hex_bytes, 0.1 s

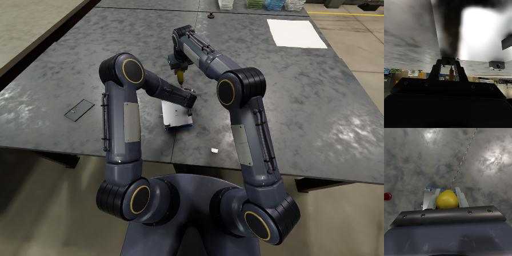R -64 475 623, -17 91 38, 92 0 39, 34. L -51 635 613, -14 64 75, -98 0 -19, 32. Base. Camera 692, 0 86 51, 100 0 0

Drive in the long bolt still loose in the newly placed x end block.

7FD801807800800800FF1800800800800800800D0F800800800
